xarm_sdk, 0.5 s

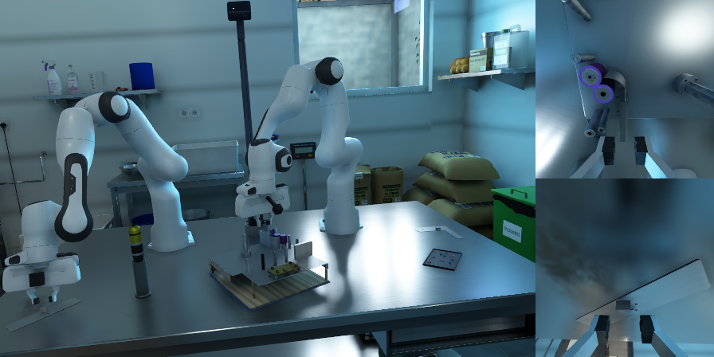R 507 -663 37, 28 2 -96, -10 100 0, 32. L 325 12 150, 1 -2 -100, 42 -91 2, 20. Camera 1630 -82 572, -98 9 -20, 10 99 -6
right.set_servo_cartesian([507.5, -662.9, 36.5, -179.8, 16.2, -174.3])
right.set_gripper_position(335)
left.set_servo_cartesian([324.9, 11.6, 150.1, 178.8, -0.3, 25.0])
left.set_gripper_position(213)

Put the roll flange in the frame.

right.set_servo_cartesian([506.9, -663.0, 19.1, -179.7, 16.4, -174.4])
left.set_servo_cartesian([324.7, 13.0, 177.9, 179.1, -0.4, 24.9])
